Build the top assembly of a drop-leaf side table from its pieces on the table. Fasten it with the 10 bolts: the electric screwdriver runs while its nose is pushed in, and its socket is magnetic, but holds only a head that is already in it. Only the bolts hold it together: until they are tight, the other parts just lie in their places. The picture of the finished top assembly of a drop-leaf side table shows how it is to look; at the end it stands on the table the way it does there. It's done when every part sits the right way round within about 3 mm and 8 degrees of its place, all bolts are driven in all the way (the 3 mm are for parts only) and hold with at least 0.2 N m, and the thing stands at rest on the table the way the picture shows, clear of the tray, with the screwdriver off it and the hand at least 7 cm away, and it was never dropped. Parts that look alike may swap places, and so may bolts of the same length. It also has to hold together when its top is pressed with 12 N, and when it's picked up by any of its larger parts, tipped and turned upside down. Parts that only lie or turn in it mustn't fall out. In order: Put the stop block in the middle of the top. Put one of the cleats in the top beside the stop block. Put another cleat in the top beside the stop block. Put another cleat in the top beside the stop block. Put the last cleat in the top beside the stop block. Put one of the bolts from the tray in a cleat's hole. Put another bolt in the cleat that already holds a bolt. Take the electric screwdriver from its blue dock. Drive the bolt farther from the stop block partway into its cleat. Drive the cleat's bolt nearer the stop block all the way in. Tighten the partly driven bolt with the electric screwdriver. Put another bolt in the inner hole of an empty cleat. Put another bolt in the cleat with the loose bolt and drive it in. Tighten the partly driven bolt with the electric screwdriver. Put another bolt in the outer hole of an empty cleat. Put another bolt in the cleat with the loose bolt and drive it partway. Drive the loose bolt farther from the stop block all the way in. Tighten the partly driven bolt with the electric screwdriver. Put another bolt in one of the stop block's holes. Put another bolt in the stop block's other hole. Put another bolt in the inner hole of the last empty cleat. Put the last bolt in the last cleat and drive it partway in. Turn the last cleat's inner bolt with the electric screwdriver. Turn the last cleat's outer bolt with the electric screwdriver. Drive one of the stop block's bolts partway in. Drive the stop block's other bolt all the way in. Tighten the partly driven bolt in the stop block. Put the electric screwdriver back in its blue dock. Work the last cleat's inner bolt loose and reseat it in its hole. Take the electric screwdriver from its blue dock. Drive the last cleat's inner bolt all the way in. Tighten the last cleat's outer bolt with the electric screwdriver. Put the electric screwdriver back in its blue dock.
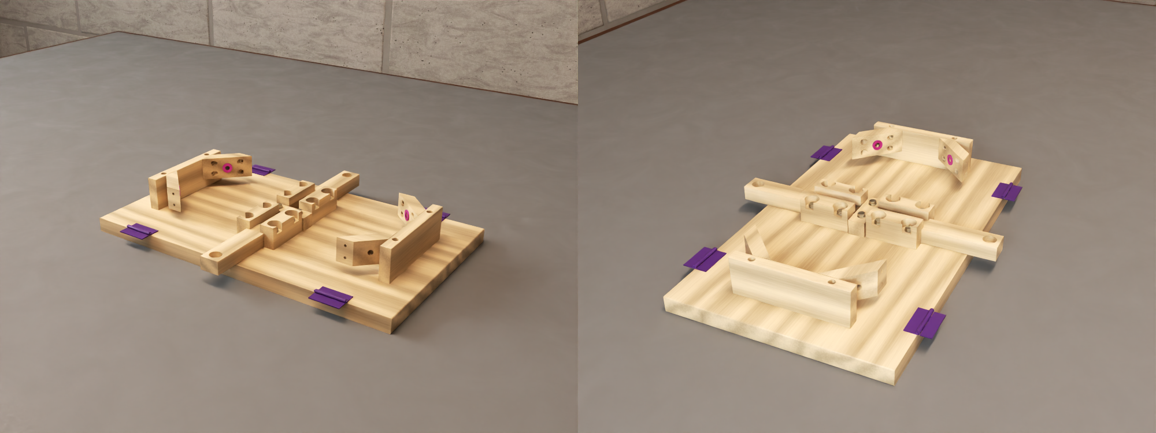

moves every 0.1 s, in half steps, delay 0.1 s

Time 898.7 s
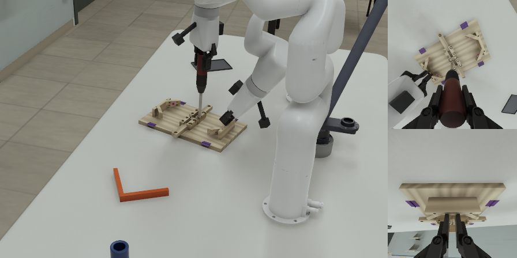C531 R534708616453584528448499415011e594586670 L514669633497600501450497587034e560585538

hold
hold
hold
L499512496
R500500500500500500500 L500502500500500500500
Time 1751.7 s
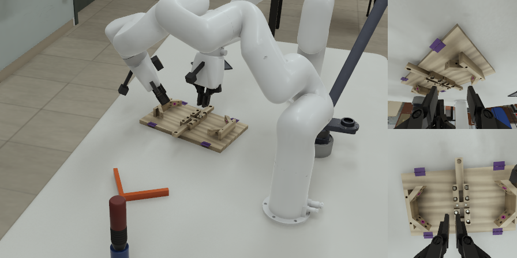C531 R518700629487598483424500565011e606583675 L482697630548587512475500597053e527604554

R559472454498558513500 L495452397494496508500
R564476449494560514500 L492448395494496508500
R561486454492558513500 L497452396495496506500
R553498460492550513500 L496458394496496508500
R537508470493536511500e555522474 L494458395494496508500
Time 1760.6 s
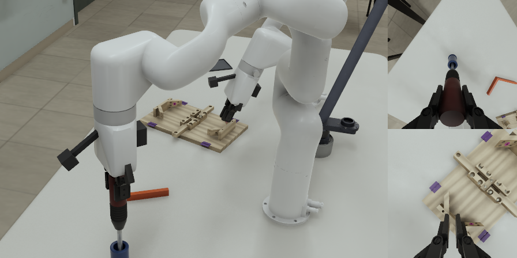C531 R534704613464593492479500598011e624588661 L468651457499600501450499587034e557584517

L498418501
L498416501
L499420503
L501432510
L507452529
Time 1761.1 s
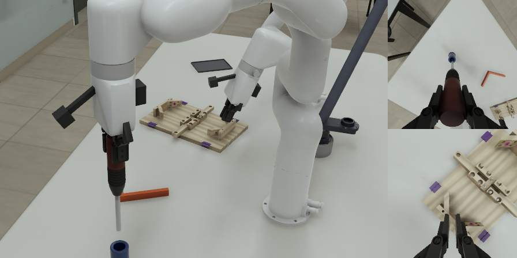C531 R534704613464593492479500598011e624588661 L468634458499600501450499587034e557584517

L512468551
L519480574
L524488591
L528488602
L529488606
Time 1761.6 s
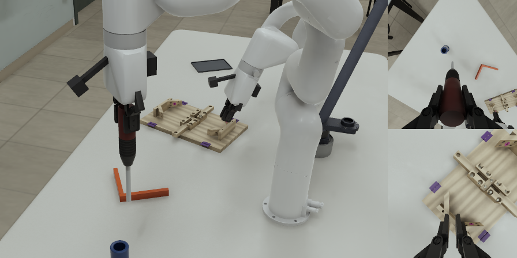C531 R534704613464593492479500598011e624588661 L474628480499600501450499587034e571583519

L527488607
L529490606
L528494611
L528496611
L528498609
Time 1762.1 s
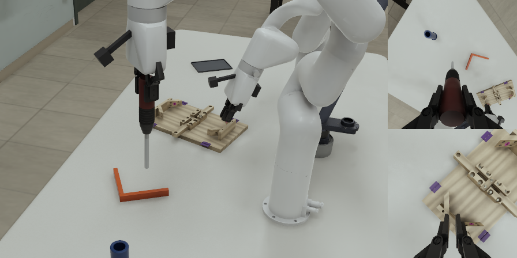C531 R534704613464593492479500598011e624588661 L482627509499600501450499587034e585585520

L529496606
L528500609
L526504609
L523504606
L525504614
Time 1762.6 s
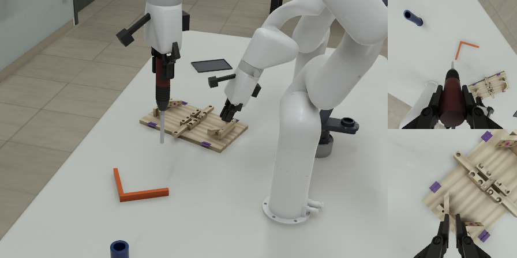C531 R534704613464593492479500598011e624588661 L489628537499600501450499587034e592586521

L530504614
L532508609
L530508608
L529514606
L528518609
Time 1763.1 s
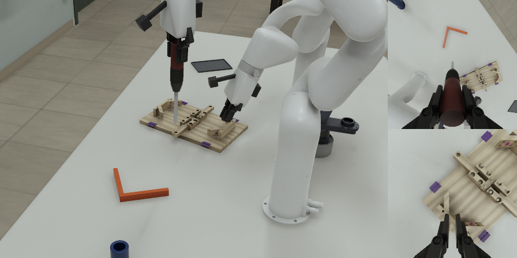C531 R534704613464593492479500598011e624588661 L497631565499600501450499587034e593587522

L530520610
L532520607
L529520604
L525522605
L522526604
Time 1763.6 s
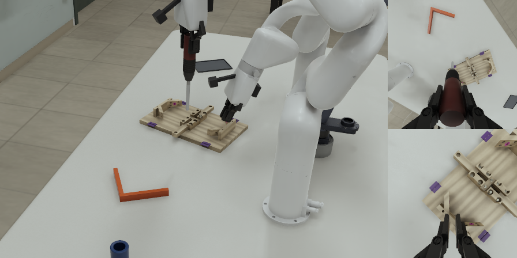C531 R534704613464593492479500598011e624588661 L504637591499600501450499587034e587585525

L524526604
L528526609502502499500
L527528605
L524530604
L526530595
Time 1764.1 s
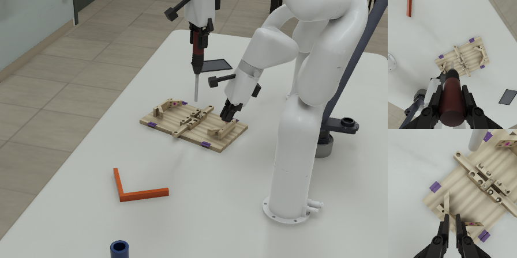C531 R534704613464593492479500598011e624588661 L511645618500600501451499587034e573583531

L522526583
L517530566
L511532547
L505538523
L502540508
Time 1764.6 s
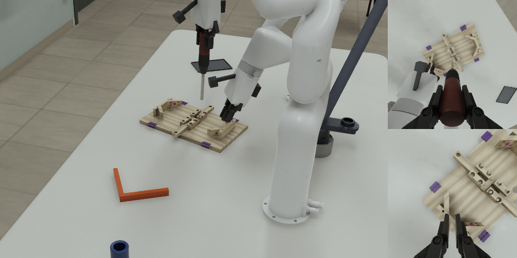C531 R534704613464593492479500598011e624588661 L515654633500600502451499587034e561584537

L502538499500500500500
L499528498
L501518497
L500510500
hold
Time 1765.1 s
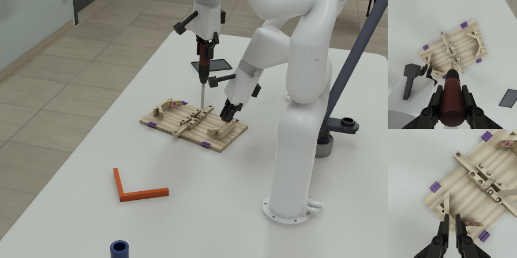C531 R534704613464593492479500598011e624588661 L515660633500600501451499587034e561584537

hold
hold
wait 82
L499502498
L499508498
L497512497
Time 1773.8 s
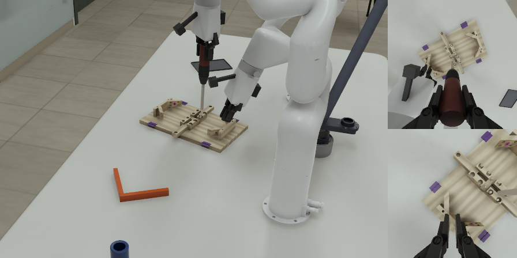C531 R534704613464593492479500598011e624588661 L515662633500600501451499587034e561584537

L497512497
L497514497
L499514496
L499510496
L499506498
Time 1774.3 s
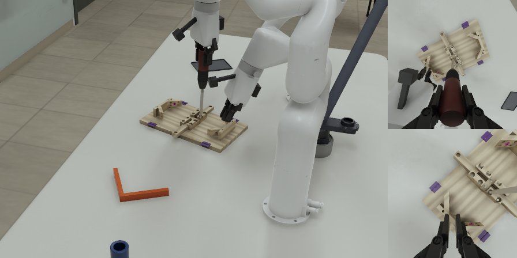C531 R534704613464593492479500598011e624588661 L514665632500600501451499587034e560584537

L498502501
hold
L500500500
L500500500
L500502500
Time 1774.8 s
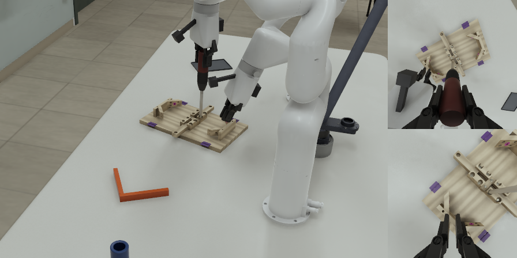C531 R534704613464593492479500598011e624588661 L514666632500600501451499587034e560585537

hold
hold
L500500500
hold
hold
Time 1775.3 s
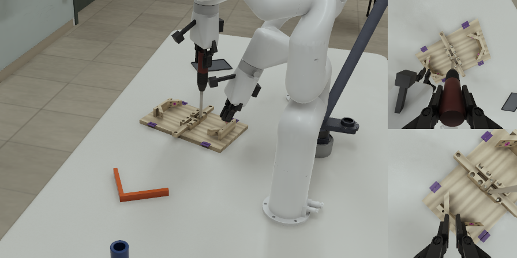C531 R534704613464593492479500598011e624588661 L514666632500600502451499587034e560585537

hold
hold
hold
hold
hold
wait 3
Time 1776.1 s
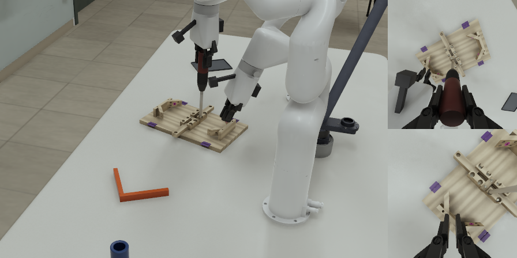C531 R534704613464593492479500598011e624588661 L514666632500600501451499587034e560585537

hold
hold
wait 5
L500498500
L500496500
hold
